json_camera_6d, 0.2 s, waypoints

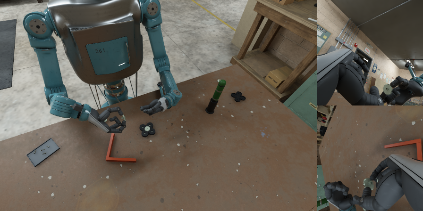R -134 45 670, 89 -30 33, 20 93 32, 11, tips 18 28 106, 17 66 108, 6 44 65. L -72 24 682, -91 33 -27, -32 -14 94, 25, tips 16 -19 106, 16 -74 107, 6 -44 74. Base. Camera 744, 3 -61 -79
{"right": {"position": [-0.134, 0.045, 0.670], "rotation": [0.400, 0.222, -0.889, 0.198, 0.927, 0.320], "gripper": 0.011, "thumb": [0.018, 0.028, 0.106], "index": [0.017, 0.066, 0.108], "middle": [0.006, 0.044, 0.065]}, "left": {"position": [-0.072, 0.024, 0.682], "rotation": [-0.271, -0.935, -0.230, -0.323, -0.137, 0.936], "gripper": 0.025, "thumb": [0.016, -0.019, 0.106], "index": [0.016, -0.074, 0.107], "middle": [0.006, -0.044, 0.074]}, "base": [0.000, 0.000, 0.000]}

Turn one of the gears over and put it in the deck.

{"right": {"position": [-0.093, 0.028, 0.681], "rotation": [0.373, 0.239, -0.896, 0.221, 0.915, 0.336], "gripper": 0.000, "thumb": [0.018, 0.031, 0.105], "index": [0.018, 0.062, 0.107], "middle": [0.006, 0.044, 0.064]}, "left": {"position": [-0.072, 0.024, 0.682], "rotation": [-0.271, -0.935, -0.230, -0.323, -0.137, 0.937], "gripper": 0.025, "thumb": [0.016, -0.019, 0.106], "index": [0.016, -0.074, 0.107], "middle": [0.006, -0.044, 0.075]}, "base": [0.000, 0.000, 0.000]}
